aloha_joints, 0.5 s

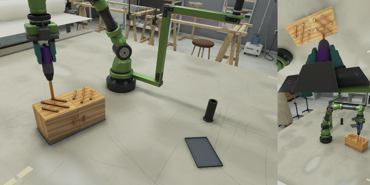R joints 38 24 49 76 -50 106 -90, 434 -27 1050, 1 2 -100, 91 -42 0, 37. Camera 879 607 1348, -75 -42 -51, -52 85 6
[0.663, 0.412, 0.848, 1.328, -0.869, 1.842, -1.565, 0.39]

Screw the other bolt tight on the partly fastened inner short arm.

[0.660, 0.413, 0.847, 1.342, -0.872, 1.830, -1.555, 0.29]
